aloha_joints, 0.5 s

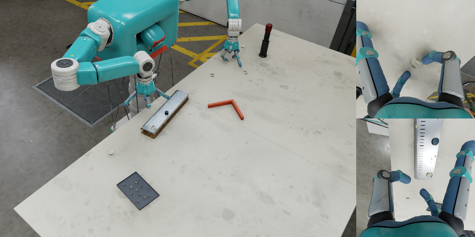R joints 71 81 -65 134 -87 84 -75, 340 -290 138, 0 0 -100, 81 -59 0, 30, tips 0 -22 111, 95 0 110, 0 22 111, -96 0 108. L joints 50 87 -72 123 -103 65 -60, 341 393 8, 0 0 -100, -35 -94 0, 35, tips 0 24 111, 96 0 109, 0 -24 111, -96 0 109. Torso joints 380. Base. Camera 1112 -1037 1091, -45 56 -70, 78 63 0
[0.874, 1.526, -1.253, 2.149, -1.792, 1.140, -1.051, 0.28, 0.000, 0.024, 0.111, 0.096, 0.000, 0.109, 0.000, -0.024, 0.111, -0.096, 0.000, 0.109, 1.238, 1.412, -1.141, 2.338, -1.526, 1.465, -1.304, 0.24, 0.000, -0.022, 0.111, 0.095, 0.000, 0.110, 0.000, 0.022, 0.111, -0.096, 0.000, 0.108, 0.380, 0.000, 0.000, 0.000]

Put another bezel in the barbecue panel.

[0.850, 1.503, -1.266, 2.126, -1.824, 1.117, -1.050, 0.22, 0.000, 0.019, 0.111, 0.096, 0.000, 0.108, 0.000, -0.020, 0.111, -0.096, 0.000, 0.108, 1.239, 1.409, -1.141, 2.336, -1.526, 1.466, -1.303, 0.23, 0.000, -0.021, 0.111, 0.096, 0.000, 0.109, 0.000, 0.022, 0.111, -0.096, 0.000, 0.108, 0.380, 0.000, 0.000, 0.000]
